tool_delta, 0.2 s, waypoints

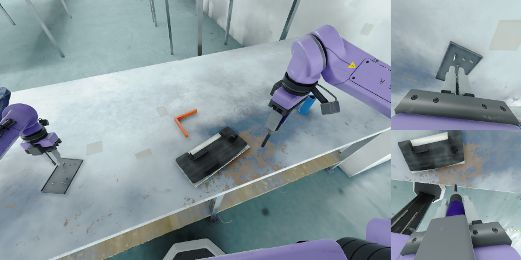R 237 380 332, 0 100 1, 79 -1 61, 37. L -549 611 325, 6 97 -25, 99 -1 17, 9. Base. Camera 670, 0 78 62, 100 0 0

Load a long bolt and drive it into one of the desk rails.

R500500499500500500464 L506496519502499504501 B500500500
